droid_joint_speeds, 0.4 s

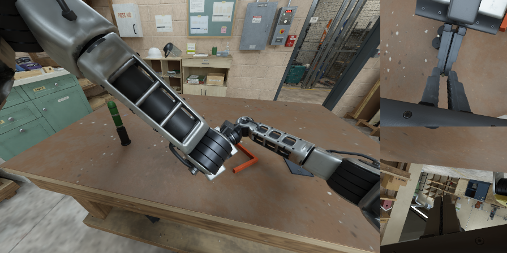R joints 65 27 -74 69 -43 82 57, 432 -5 96, -50 79 -36, -61 -61 -50, 2. L joints 129 0 -123 120 -107 63 -108, 407 -6 130, 62 2 -78, -61 -61 -50, 13. Torso joints 314. Base. Camera 128 7 445, 82 6 -57, 8 -100 0

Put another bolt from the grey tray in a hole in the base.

[0.00, 0.00, 0.00, 0.00, 0.00, 0.00, 0.00, 1.00, -0.01, 0.01, -0.02, -0.01, -0.02, -0.01, 0.00, 0.88, 0.000, 0.000, 0.000, 0.000]
